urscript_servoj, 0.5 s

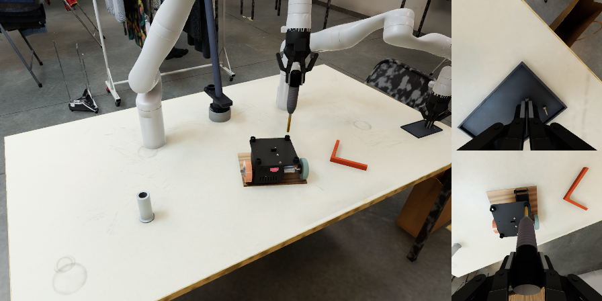R joints 49 30 -22 68 30 88 79, 395 67 334, 30 -16 -94, 50 87 1, 33. L joints -21 67 54 67 -52 70 -58, 504 758 28, -1 0 -100, 75 67 0, 2. Camera 1190 -627 787, -71 39 -59, 48 88 1
servoj([0.8540, 0.5157, -0.3844, 1.1815, 0.5305, 1.5306, 1.3837]) # right
rq_move(156) # right
servoj([-0.3654, 1.1638, 0.9492, 1.1686, -0.9129, 1.2260, -1.0176]) # left
rq_move(250) # left

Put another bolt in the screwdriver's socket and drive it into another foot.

servoj([0.8520, 0.5211, -0.3839, 1.2057, 0.5331, 1.5041, 1.3717]) # right
rq_move(184) # right
servoj([-0.3663, 1.1649, 0.9481, 1.1688, -0.9140, 1.2254, -1.0169]) # left
rq_move(255) # left
